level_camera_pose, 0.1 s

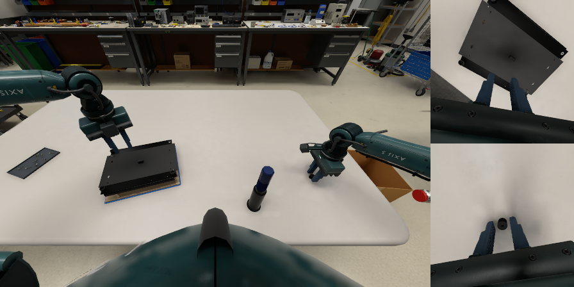R 382 507 333, 0 100 0, 0 0 100, 28. L -299 355 339, 0 100 0, 81 0 59, 28. Base. Head 0 45. Camera 1287, 0 71 71, 100 0 0
R596627333500600500500500600028 L425589335500600500581500559028 B500500500 E500500

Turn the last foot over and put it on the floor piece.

R596627333500600500500500600000 E501500
